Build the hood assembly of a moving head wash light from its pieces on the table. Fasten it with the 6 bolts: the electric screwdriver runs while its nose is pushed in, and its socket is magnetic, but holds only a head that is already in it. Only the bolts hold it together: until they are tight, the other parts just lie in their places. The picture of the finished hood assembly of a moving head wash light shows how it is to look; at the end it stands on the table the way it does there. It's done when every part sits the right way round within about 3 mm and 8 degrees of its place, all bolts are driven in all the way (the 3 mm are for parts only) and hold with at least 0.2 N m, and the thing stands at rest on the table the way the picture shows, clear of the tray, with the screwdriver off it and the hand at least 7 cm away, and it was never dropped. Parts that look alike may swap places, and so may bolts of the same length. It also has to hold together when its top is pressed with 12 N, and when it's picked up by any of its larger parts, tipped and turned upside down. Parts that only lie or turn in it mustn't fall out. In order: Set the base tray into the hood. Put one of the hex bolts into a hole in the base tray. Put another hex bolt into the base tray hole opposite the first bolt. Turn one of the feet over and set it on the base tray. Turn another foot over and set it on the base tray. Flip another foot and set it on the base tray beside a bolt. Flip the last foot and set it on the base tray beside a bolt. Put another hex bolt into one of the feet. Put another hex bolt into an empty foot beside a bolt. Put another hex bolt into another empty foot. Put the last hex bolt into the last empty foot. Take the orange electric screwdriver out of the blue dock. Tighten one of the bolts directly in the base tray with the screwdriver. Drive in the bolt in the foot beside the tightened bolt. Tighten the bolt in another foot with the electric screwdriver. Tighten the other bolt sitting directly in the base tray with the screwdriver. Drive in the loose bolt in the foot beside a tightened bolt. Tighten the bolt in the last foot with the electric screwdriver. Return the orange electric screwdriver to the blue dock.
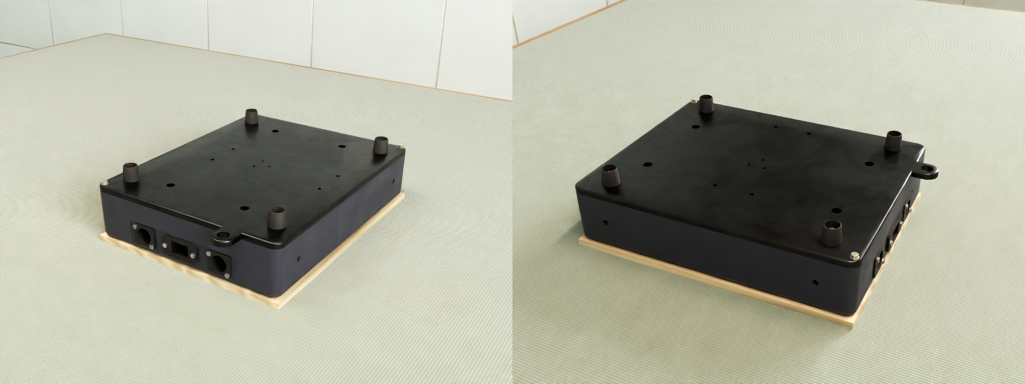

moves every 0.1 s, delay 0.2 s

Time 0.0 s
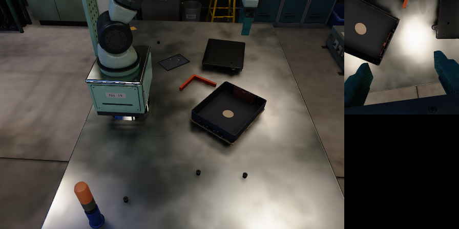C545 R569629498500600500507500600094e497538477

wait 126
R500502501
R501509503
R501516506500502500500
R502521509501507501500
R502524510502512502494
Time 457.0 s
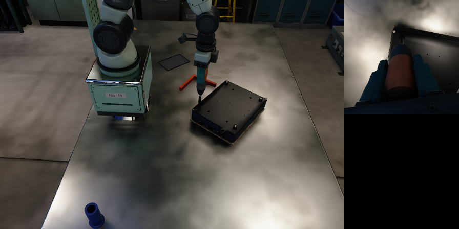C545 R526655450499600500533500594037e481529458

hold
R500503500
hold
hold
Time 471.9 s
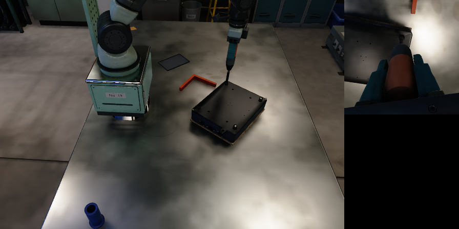C545 R560655490500600500533500594037e501541476

hold
hold
hold
R500500500
R500499500
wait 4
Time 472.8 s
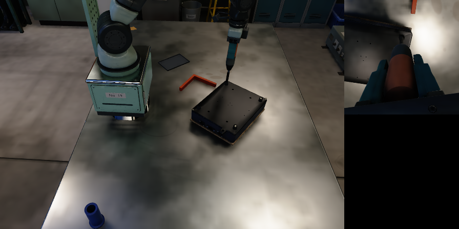C545 R560655490500600500533500594037e501541476

hold
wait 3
R500501500
R500502500
R499503500
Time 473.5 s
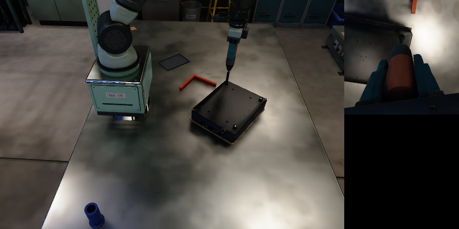C545 R560655490500600500533500594037e501541476

R499504500
hold
R500503500
R500503500
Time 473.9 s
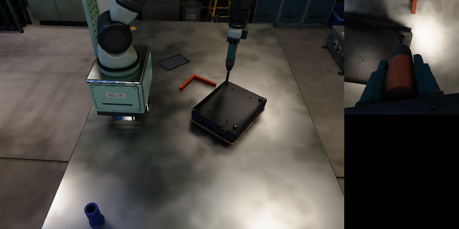C545 R560655490500600500533500594037e501541476

hold
hold
hold
R500503500
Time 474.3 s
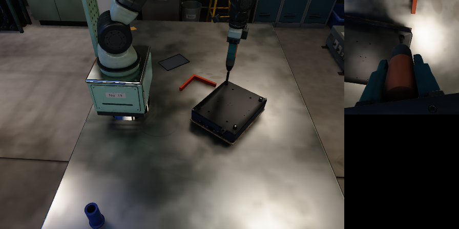C545 R560655490500600500533500594037e502541476

hold
R499503500
hold
R500503500
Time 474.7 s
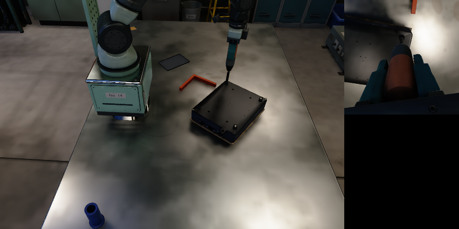C545 R560655490500600500533500594037e502541476

hold
hold
R499503500
hold
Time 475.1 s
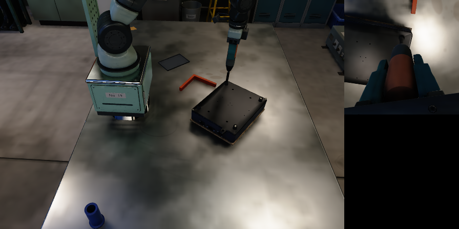C545 R560656490500600500533500594037e502541476

R500503500
hold
hold
R499503500
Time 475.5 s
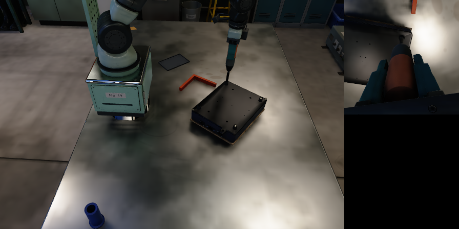C545 R560656490500600500533500594037e502541476

hold
R500503500
hold
hold
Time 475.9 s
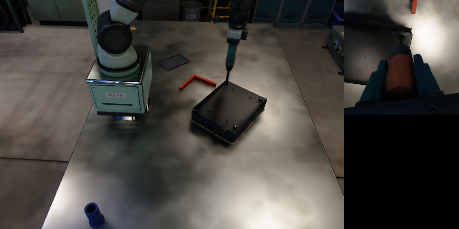C545 R560656490500600500533500594037e502541476

R499503500
hold
hold
R500503500
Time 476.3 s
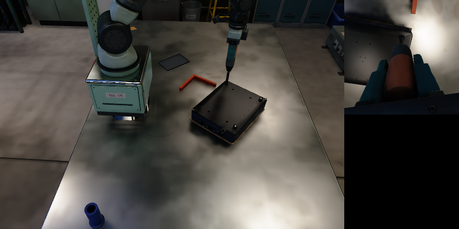C545 R560656490500600500533500594037e502541476

hold
hold
hold
hold
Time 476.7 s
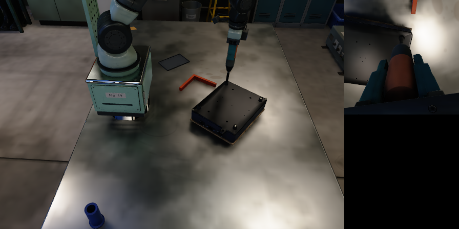C545 R560656490500600500533500594037e502542476

R500503500
hold
R499503500
hold
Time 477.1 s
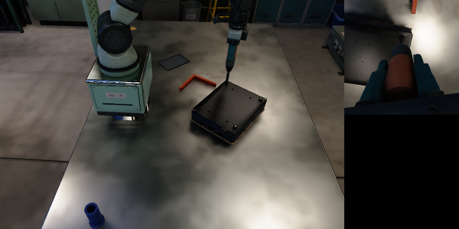C545 R560656490500600500533500594037e502542476

R500503500
hold
hold
hold
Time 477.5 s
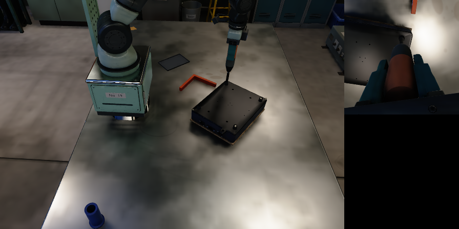C545 R560657490500600500533500594037e502542477

R499503500
hold
hold
hold
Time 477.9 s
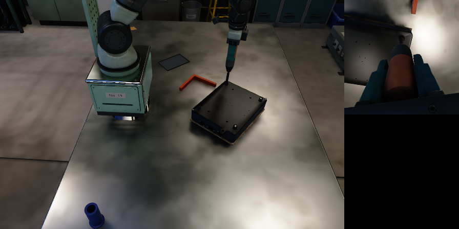C545 R560657490500600500533500594037e502542476

R500502500
R500501500
R500501500
hold
hold
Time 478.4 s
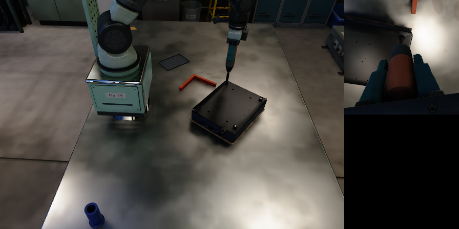C545 R560656490500600500533500594037e502542476

hold
hold
Re500501507
hold
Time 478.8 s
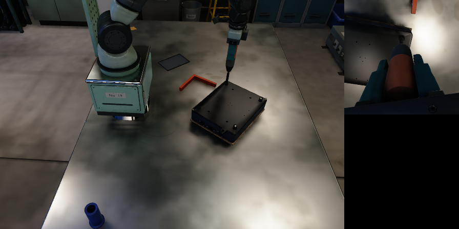C545 R560656490500600500533500594037e502542476

hold
hold
hold
hold
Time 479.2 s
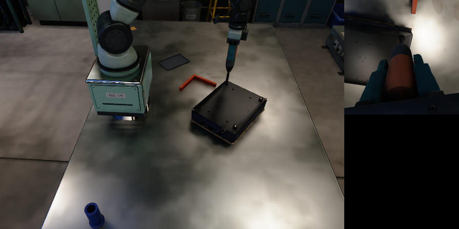C545 R560656490500600500533500594037e502542478

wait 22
R499501500
R500495500
R501488499
R508481494
R518478488
